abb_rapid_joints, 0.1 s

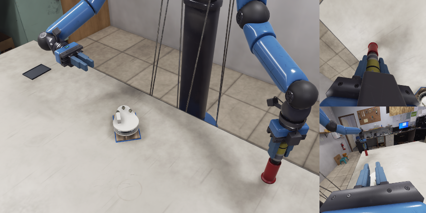R joints 13 24 43 79 -99 65, 526 -93 247, 0 99 -11, 100 0 0, 19. L joints 50 25 57 0 -82 -5, 398 593 131, 0 0 -100, 71 -71 0, 33. Torso joints 845. Base. Camera 1096 659 818, -61 -46 -65, -60 80 0
T_ROB_R: MoveAbsJ [12.7,23.6,43.1,78.9,-98.7,65.0], vmax, fine, tool0;
T_ROB_R: g_MoveTo 19.4;
T_ROB_L: MoveAbsJ [50.0,24.7,57.4,0.1,-82.2,-5.0], vmax, fine, tool0;
T_ROB_L: g_MoveTo 33.4;
Set_torso [845.0];
Set_base [0.0,0.0,0.0];

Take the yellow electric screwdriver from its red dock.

T_ROB_R: MoveAbsJ [12.7,23.7,43.0,78.8,-98.7,65.0], vmax, fine, tool0;
T_ROB_L: MoveAbsJ [50.0,24.4,58.8,0.2,-83.3,-5.0], vmax, fine, tool0;
T_ROB_L: g_MoveTo 0.1;
Set_base [0.0,-0.1,0.0];
